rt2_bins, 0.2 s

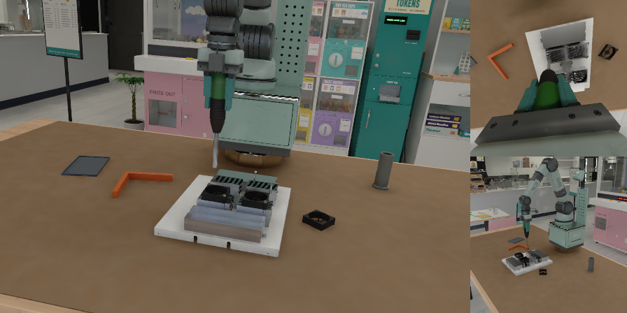R 361 -48 250, 0 0 -100, 1 100 0, 37. Camera 1210 152 428, -93 -17 -33, -20 98 7

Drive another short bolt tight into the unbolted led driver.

0 128 128 127 128 128 128 254
